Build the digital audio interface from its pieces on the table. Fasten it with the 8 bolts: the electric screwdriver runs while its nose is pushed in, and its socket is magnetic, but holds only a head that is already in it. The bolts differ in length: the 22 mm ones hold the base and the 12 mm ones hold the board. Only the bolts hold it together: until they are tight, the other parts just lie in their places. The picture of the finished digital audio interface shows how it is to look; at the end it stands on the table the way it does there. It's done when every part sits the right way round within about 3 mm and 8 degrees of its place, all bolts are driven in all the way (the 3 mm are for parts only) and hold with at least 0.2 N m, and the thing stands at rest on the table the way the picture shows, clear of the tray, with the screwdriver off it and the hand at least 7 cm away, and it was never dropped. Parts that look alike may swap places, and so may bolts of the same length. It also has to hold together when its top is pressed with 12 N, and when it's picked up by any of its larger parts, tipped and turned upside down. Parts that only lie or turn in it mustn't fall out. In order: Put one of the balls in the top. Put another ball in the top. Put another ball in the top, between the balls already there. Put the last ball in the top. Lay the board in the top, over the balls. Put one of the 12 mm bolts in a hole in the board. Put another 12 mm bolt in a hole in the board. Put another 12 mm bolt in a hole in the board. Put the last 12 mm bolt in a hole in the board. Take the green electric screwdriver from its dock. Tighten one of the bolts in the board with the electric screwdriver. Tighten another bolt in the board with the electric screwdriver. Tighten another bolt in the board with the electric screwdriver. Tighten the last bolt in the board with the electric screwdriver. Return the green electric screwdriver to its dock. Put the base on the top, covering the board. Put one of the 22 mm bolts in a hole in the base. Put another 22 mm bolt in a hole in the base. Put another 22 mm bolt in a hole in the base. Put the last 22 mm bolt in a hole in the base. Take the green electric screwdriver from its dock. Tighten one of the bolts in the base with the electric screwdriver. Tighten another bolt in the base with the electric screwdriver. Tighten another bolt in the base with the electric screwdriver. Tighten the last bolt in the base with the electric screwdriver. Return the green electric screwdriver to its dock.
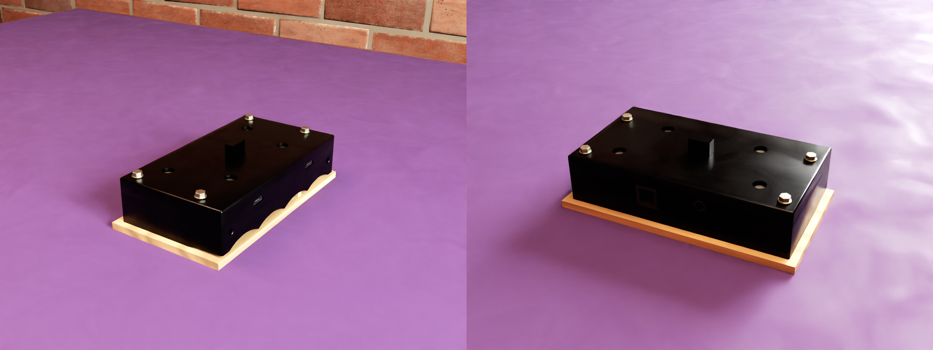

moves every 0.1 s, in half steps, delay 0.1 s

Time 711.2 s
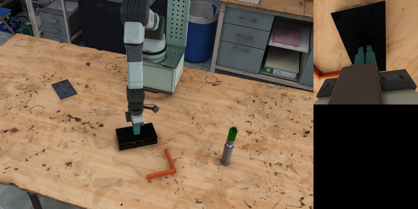C541 R482776518500600499472501596007e482640546

R500498500500500500500
hold
hold
hold
hold
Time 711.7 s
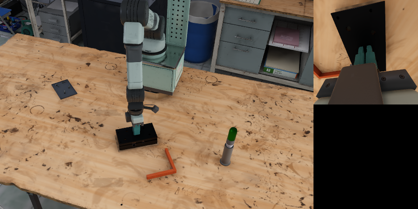C541 R482776518500600499472501596007e481640546

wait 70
R500498500
R500490500502500501500
R499478502
R499466515
R498464533
R499472552
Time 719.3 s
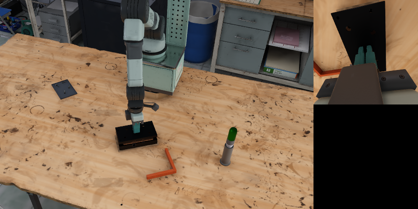C541 R482772519500600500472500596007e482637548

R501488562
R501496553
R501500532
R501500514
R500498504
